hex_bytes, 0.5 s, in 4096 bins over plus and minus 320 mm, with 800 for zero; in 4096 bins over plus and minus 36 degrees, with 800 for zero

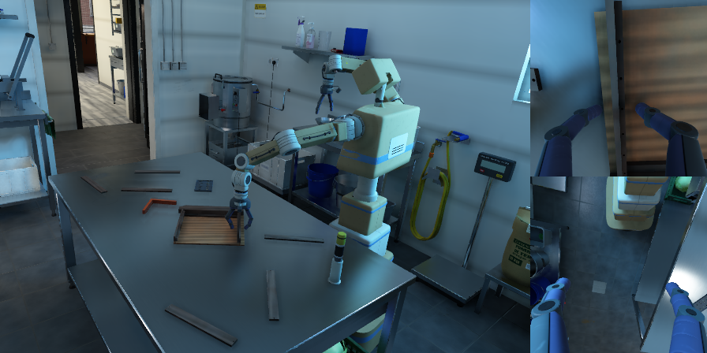R 374 454 2236, 0 100 0, -68 0 -74, 126, tips 0 -74 146, 0 74 147. L -56 867 1555, 0 100 0, -100 0 -6, 45, tips 0 31 146, 0 -30 147. Base. Camera 894, 3 37 93, 100 -7 0

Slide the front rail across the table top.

800800800800800800000800800800800800800800800800800800800C878007C6800800839800800800800
